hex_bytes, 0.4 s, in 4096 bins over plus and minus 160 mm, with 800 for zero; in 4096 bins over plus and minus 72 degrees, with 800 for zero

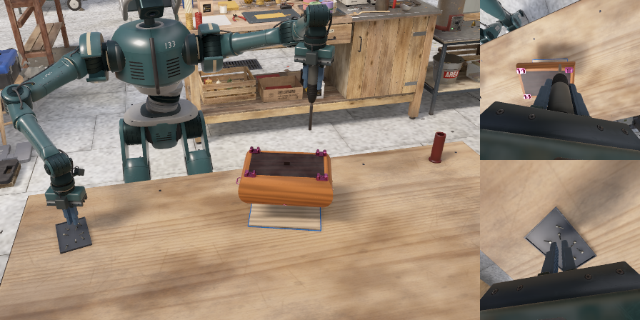R -557 949 1190, 0 100 0, 100 0 -8, 9. L 209 577 1365, 0 100 0, 93 0 -37, 32. Base. Camera 994, -1 53 85, 100 3 0

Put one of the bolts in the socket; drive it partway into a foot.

7FD8028AC800800800EA3800800800800800800FFF800800800
